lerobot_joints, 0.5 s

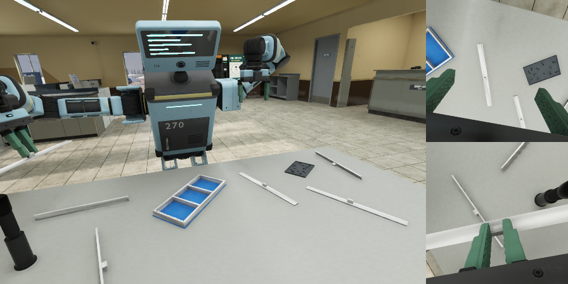R joints 127 78 -75 83 -71 102 -60, 478 -506 272, 12 36 -93, 94 -33 -1, 17. L joints 24 123 41 128 -45 92 -128, 318 291 351, 0 0 -100, 0 100 0, 110. Torso joints 362. Base. Camera 1174 -110 474, -92 22 -32, 25 97 -4
{"right_j1.pos": 126.8, "right_j2.pos": 78.4, "right_j3.pos": -74.5, "right_j4.pos": 82.8, "right_j5.pos": -70.8, "right_j6.pos": 102.0, "right_j7.pos": -60.2, "right_grip.pos": 15, "left_j1.pos": 24.3, "left_j2.pos": 122.6, "left_j3.pos": 40.7, "left_j4.pos": 127.6, "left_j5.pos": -44.7, "left_j6.pos": 92.4, "left_j7.pos": -127.6, "left_grip.pos": 100, "t1.pos": 361.7, "forward.pos": 0.0, "left.pos": 0.0, "turn_left.pos": 0.0}

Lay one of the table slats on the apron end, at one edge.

{"right_j1.pos": 126.8, "right_j2.pos": 78.5, "right_j3.pos": -74.5, "right_j4.pos": 82.9, "right_j5.pos": -70.7, "right_j6.pos": 102.0, "right_j7.pos": -59.9, "right_grip.pos": 0, "left_j1.pos": 24.4, "left_j2.pos": 122.6, "left_j3.pos": 40.6, "left_j4.pos": 127.6, "left_j5.pos": -44.8, "left_j6.pos": 92.5, "left_j7.pos": -127.5, "left_grip.pos": 100, "t1.pos": 361.6, "forward.pos": 23.7, "left.pos": 78.1, "turn_left.pos": 0.0}
